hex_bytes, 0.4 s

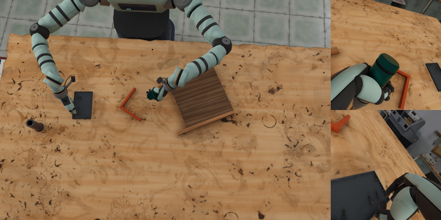R -453 1433 377, 1 100 0, 37 0 -93, 4, tips 15 27 90, 15 51 92, 6 36 62. L -72 1322 429, -78 51 35, -4 -61 79, 0, tips 12 -43 100, 19 -40 102, 4 -31 96. Base. Camera 1466, 1 97 25, 100 -1 0

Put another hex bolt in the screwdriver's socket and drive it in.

8A580193480680185FF3980080080080080080080080080078D7EA831800800800FFF800800800800800800800800800800800800
